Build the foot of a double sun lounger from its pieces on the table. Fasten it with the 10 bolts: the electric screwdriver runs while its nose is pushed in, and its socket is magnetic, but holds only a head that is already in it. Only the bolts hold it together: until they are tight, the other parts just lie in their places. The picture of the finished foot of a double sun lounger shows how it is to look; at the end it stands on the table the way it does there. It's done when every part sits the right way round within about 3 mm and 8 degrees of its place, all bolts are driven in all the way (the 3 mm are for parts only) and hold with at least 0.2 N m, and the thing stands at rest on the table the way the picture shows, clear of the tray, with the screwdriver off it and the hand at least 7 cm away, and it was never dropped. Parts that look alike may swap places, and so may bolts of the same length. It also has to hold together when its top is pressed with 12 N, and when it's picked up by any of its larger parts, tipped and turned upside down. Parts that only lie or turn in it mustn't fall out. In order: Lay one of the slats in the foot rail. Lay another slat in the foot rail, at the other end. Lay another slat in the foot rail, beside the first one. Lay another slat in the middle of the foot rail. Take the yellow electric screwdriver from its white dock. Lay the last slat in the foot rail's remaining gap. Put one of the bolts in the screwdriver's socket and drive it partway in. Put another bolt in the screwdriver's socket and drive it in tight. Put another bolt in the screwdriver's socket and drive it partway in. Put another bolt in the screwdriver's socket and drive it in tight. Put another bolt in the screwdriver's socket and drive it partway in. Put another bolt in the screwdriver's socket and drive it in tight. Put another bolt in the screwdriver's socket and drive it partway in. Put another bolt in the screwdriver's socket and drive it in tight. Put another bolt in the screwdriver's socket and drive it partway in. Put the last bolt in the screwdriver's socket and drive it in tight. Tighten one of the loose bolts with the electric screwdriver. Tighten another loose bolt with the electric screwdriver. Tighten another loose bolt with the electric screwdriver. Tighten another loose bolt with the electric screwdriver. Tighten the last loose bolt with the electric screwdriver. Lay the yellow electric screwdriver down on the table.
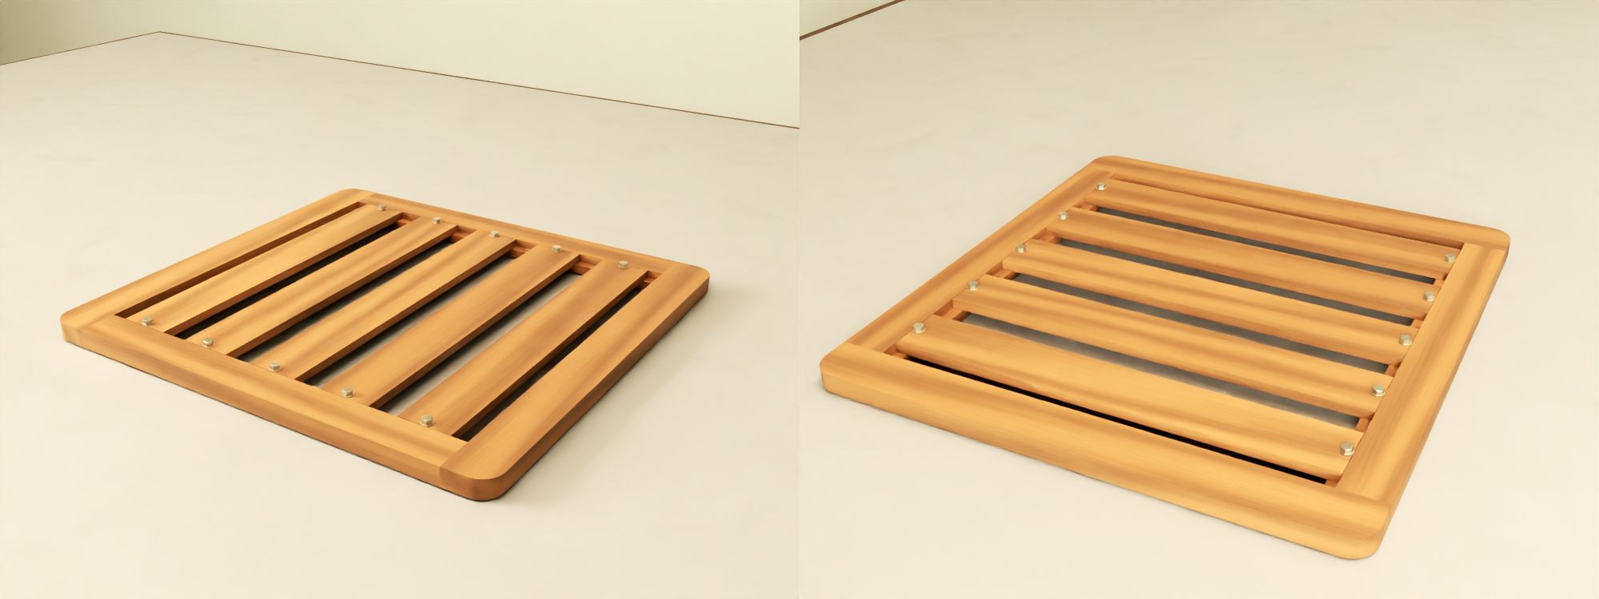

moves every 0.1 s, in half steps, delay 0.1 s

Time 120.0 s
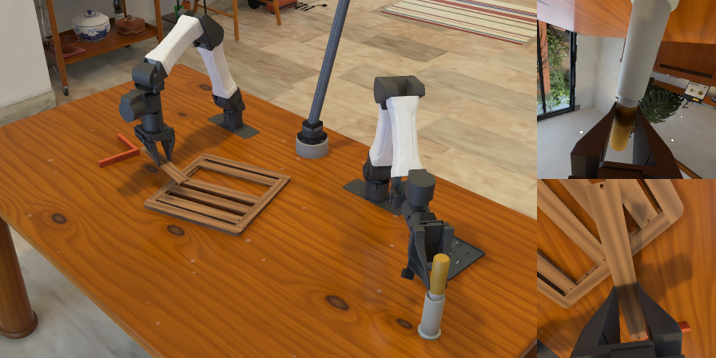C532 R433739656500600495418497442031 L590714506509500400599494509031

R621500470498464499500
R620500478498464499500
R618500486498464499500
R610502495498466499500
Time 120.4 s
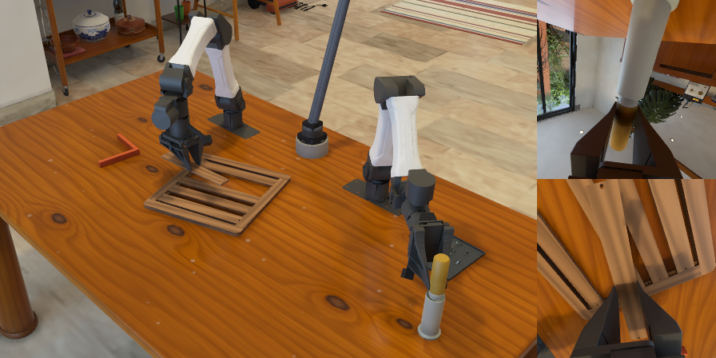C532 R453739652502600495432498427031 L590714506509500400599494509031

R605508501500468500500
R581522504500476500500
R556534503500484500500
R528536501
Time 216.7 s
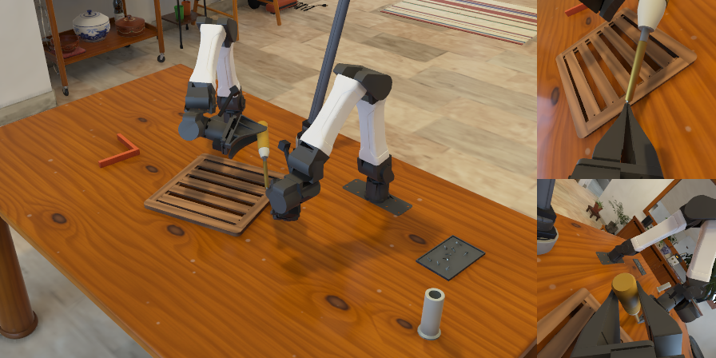C532 R502712656594519472501415447031 L502737619446568549584547527001

L500496500
hold
hold
hold
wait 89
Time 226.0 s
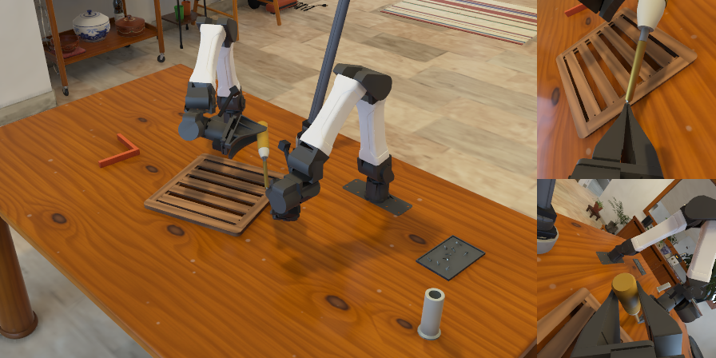C532 R502712656594519471501415447031 L502737618446568549584547527001

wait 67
R500488503 L500498503
L500500500500500500500
R502486504 L500502500
R502482507498496493500 L500502500497500500500
R499480510
R501478511498498493500
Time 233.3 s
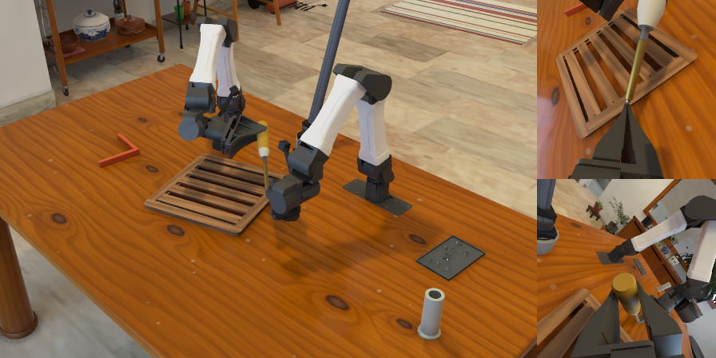C532 R502711656594519472501416446031 L502738618446569548584548527001

R501476508501500496500
R503472500507500498500
R508468488514500499500
R511462475520502499500
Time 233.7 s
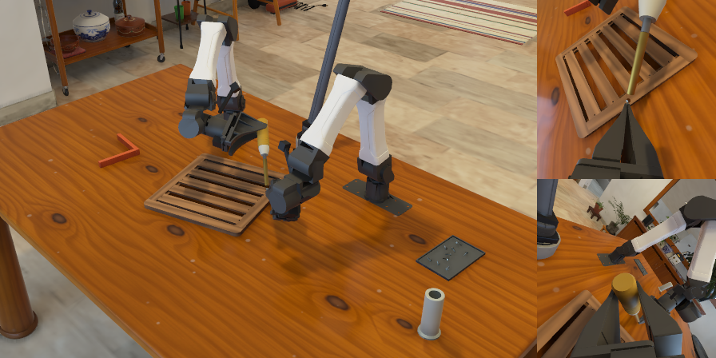C532 R502710657594521472501418443031 L502738618446569548584548527001

R513462469525504498500
R515464465527506500500
R516464463527506500500
R519462463525508498500
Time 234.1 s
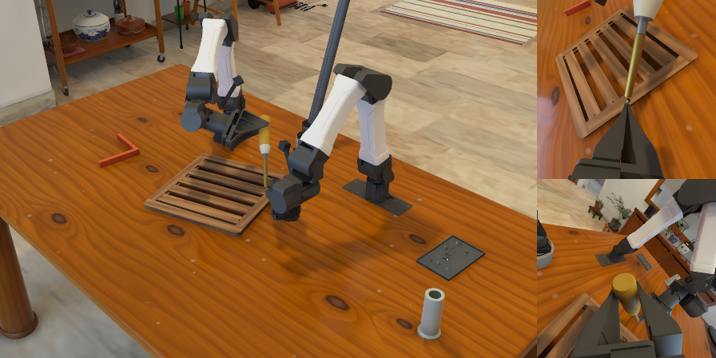C532 R505704651592529472501429429031 L502738618446569548584548527001

R520462465525508498500
R520462465524510500500
R520462465526510501500
R520460465524510500500
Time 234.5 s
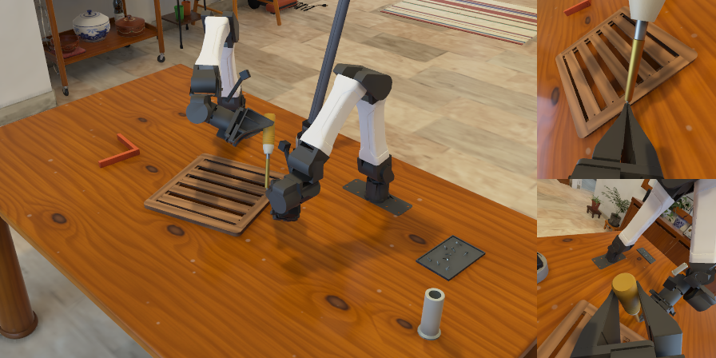C532 R508699644589536472497443418031 L502738618446569548584548527001

R520460467524512500500
R519462469521512500500
R517466472520510499500
R513472479513508498500
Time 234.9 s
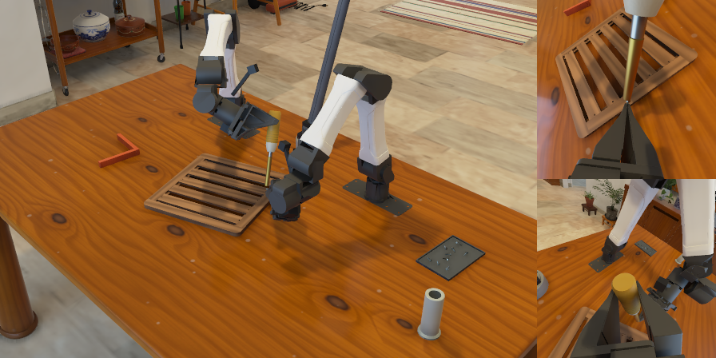C532 R511694637585544471491457410031 L502738618446569548584548527001

R511478488508504497500
R507484495
hold
hold
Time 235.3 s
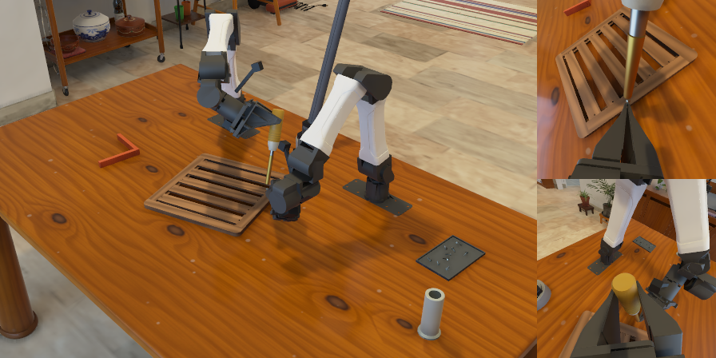C532 R512692635584546470488463408031 L502738618446569548584548527001

hold
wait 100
R504494498
R504500495495500496500
R504502493 L498498499502498501500
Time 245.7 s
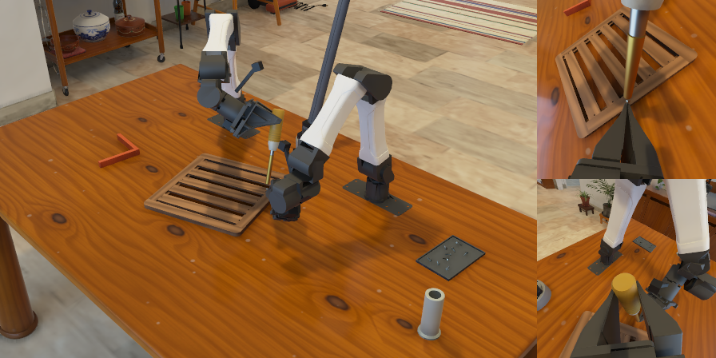C532 R512693635584546470487463408031 L502738618446569548584548527001

R504502490493500496500 L498498499504498501500
R502498491493498496500 L499494502506500502500
R499500492494498498500 L499492504506500502500
R498502496497500500500 L498492506506500502500
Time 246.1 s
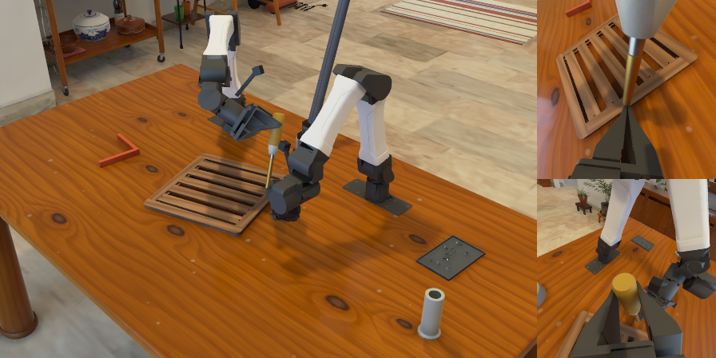C532 R512695633583546469487462408031 L502738618445568549584547528001

R497504500499500502500 L499490507
R496508502502502501500 L498488509507500504500
R497510503503502503500 L498486509
R493516518492496501500 L498484509509500505500
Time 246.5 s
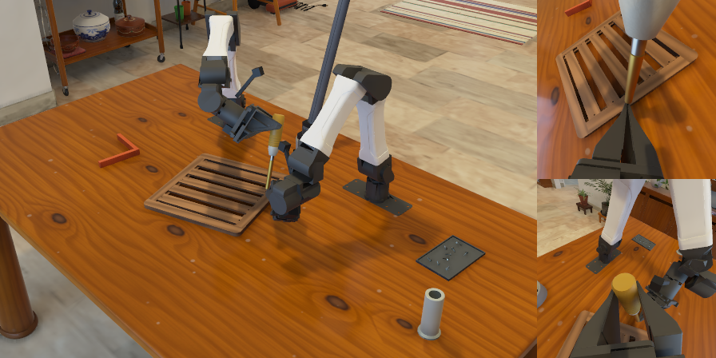C532 R512696634583546469487463408031 L502738618445568549584548527001

R486524541476488500500
R483534556463482500500
R481538561457482500500 L496482510
R481540555456484502500 L498482511510500504500
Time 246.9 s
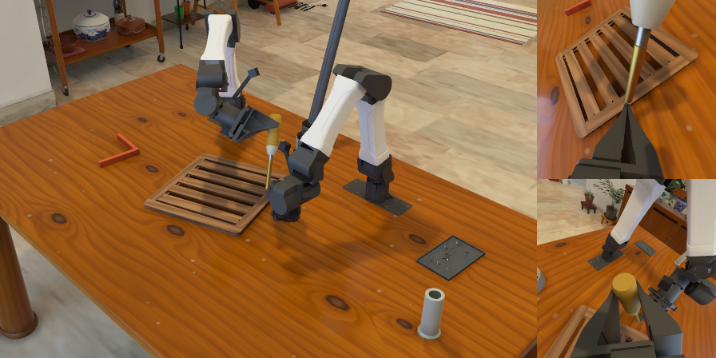C532 R509700643587538469495444418031 L502738618445568548584547527001

R482538548456484502500 L499484513
R487528531467490501500
R492514515
hold
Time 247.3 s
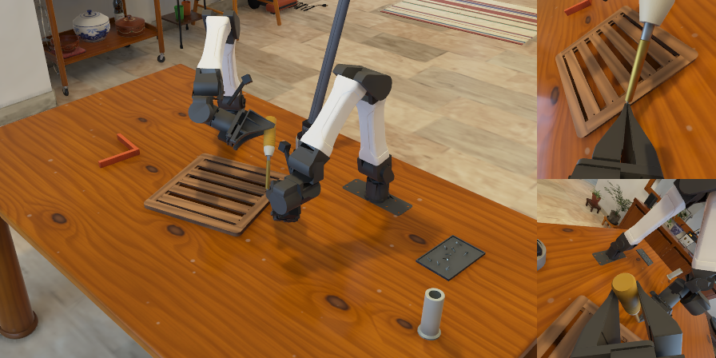C532 R507705650589532468501428430031 L502738618445568548584547527001

R498500499496500502500
hold
hold
R498498496
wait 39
R497502492495502503500 L500478516514502505500
R495506485491504508500 L502472523520502504500
R491514479489506512500 L502460531527502508500
R487522473490510518500 L504450538535502509500
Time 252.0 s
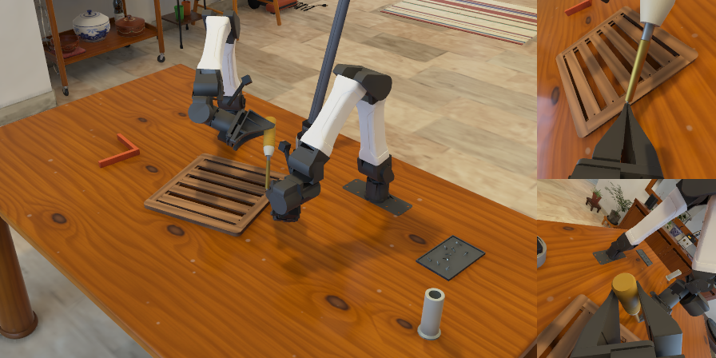C532 R507706650589532468502427431031 L502738619445568549584547528001

R487522473490510518500 L504452538535504509500
R488520474 L505458534532504506500
R492510482492506509500 L503472524520502504500
R495498493495502503500 L502486515511500502500
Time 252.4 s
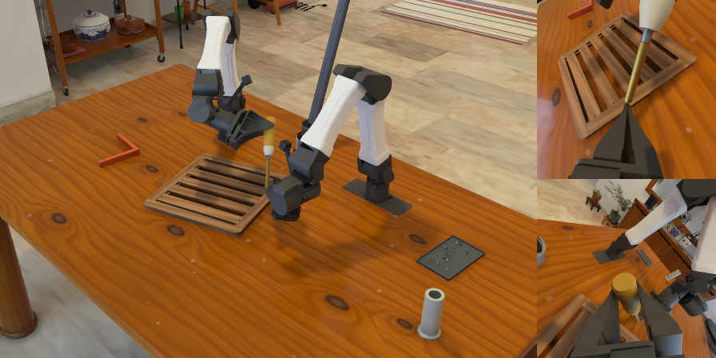C532 R507706650589533468502427432031 L502737619445566551583548528001

R498492499496498499500 L501494508506500500500
R500488500495498496500 L502498504503500500500
R500488500 L502498501500500500500
hold
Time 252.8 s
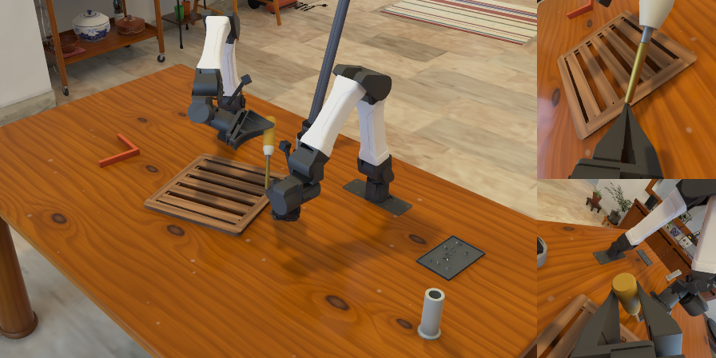C532 R507705650589532468501428431031 L502737619445567550583548528001

L503496503503500500500
hold
hold
hold
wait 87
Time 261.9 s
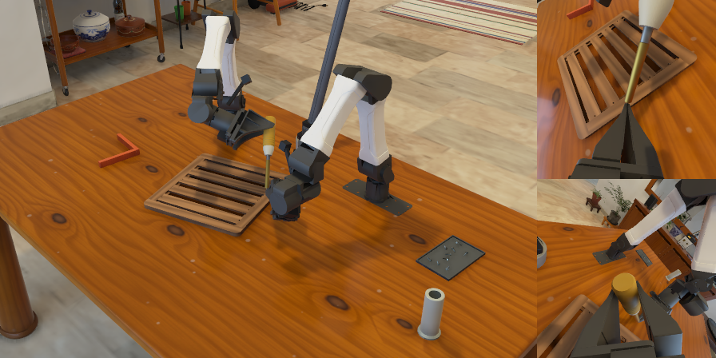C532 R507705650589532468501427431031 L502737619445567549583548528001

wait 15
L502498501503500500514
L502498501503500500512
hold
hold
R502490501 L502496501
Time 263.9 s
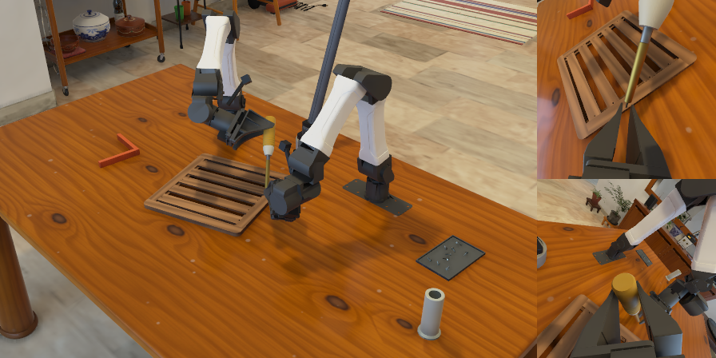C532 R507705650589532468501427431031 L502737618445567550583548528013

R502488504495496496500 L505492497500502500500
R502484507497496495500 L512488489498502499500
R498476511501496493500 L521482473496500499500
R491468513507498492500 L532478457491498498500
R476464500521504494500 L543480439484496497500
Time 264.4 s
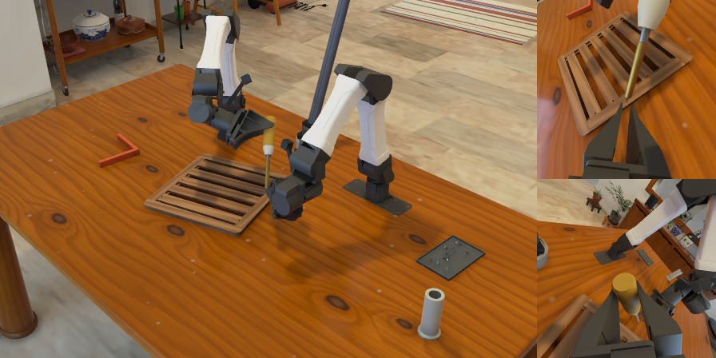C532 R507705651589532469502428430031 L504735616445568549584547528013

R455464482532514496500 L549488426480494496500
R429474462533530499500 L555504413476492495500
R406484450529544504500 L563516401471490493496
R390488444523554504500 L571524400471490491500
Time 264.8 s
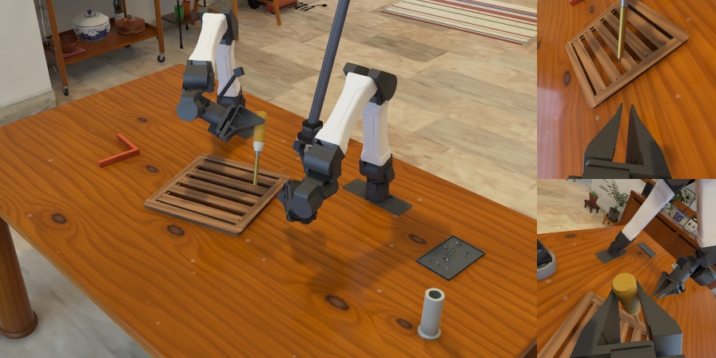C532 R496701647584540464491445417031 L514734601445575537584549525013

R383488446520558501500 L576526407471490488500
R378486452516558500500 L584522416472490486500
R374486459513558498500 L588518423473490485500
R373484466510558498500 L594516428478492483500
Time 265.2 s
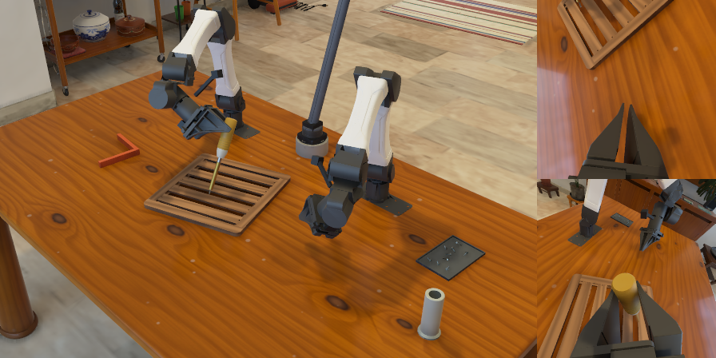C532 R474702638565551443461458418031 L528738584449584518586547521009

R378484473505556497500 L598512434479492482500
R398490480503546497500 L602510441480494480500
R424498487500534497500 L607510447483494480500
R457510492497520497500 L613510455486494480500
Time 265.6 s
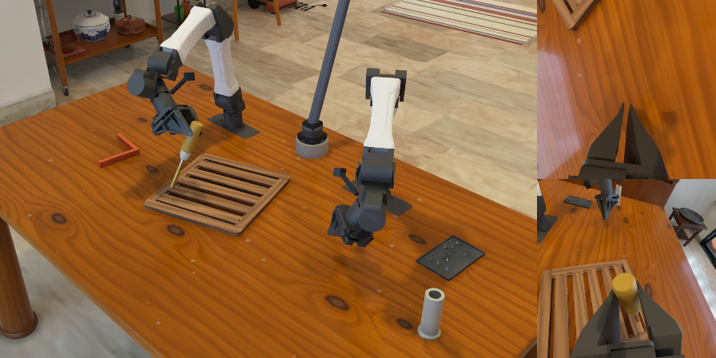C532 R453702633543555429435464433031 L546740571459591503590540519009

R481518494 L617508464487494478500
R494516495493502499500 L620508472488494477500
R498510496 L619508479491494476500
R500502497 L620506488496494478500
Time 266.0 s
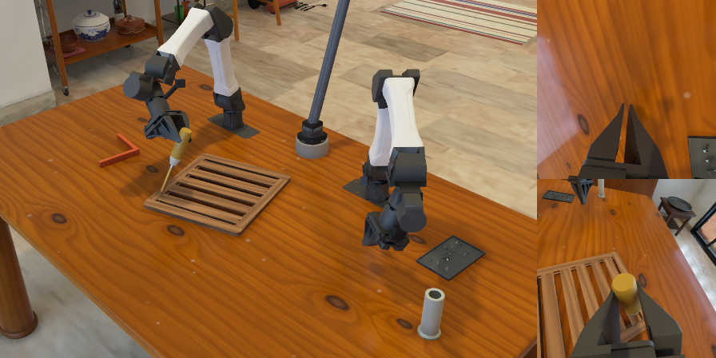C532 R449707633538556426430465437031 L566741564470595494593531520009

R500496497 L624504494497494476500
L625502506500496476500
L624500516501496477500
R501490496 L622498521504496477500
